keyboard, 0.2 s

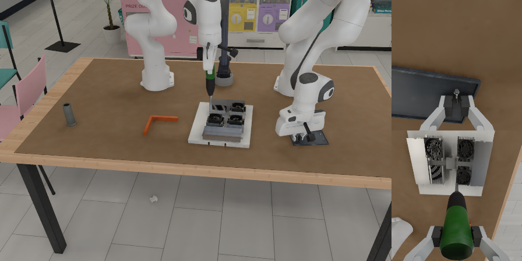R 41 643 1319, 2 100 0, -14 1 -99, 37. L 403 919 1202, 0 100 -1, -98 0 -22, 10. Camera 939, -2 59 81, 100 3 0

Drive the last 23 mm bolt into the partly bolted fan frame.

R> a1 f1 x37 L> f1 w1 q1
